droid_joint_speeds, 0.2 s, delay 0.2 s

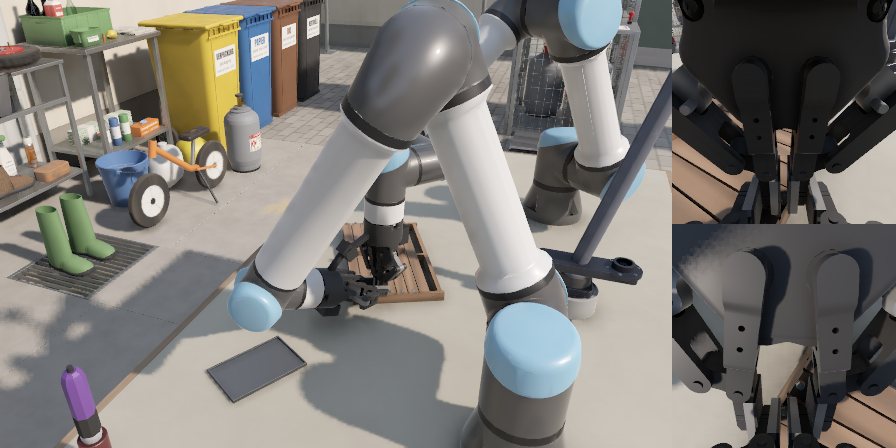R joints 49 28 101 130 91 -7, 359 130 812, 2 1 -100, 83 -55 1, 5. L joints -6 24 125 88 45 21, 370 144 807, -53 -77 -34, -82 57 -1, 31. Camera 72 1046 1454, 34 -82 -47, -93 -38 -2

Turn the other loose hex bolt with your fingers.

[0.00, 0.00, 0.00, 0.00, 0.00, 0.00, 1.00, 0.00, 0.00, 0.00, 0.00, 0.00, 0.00, 1.00]
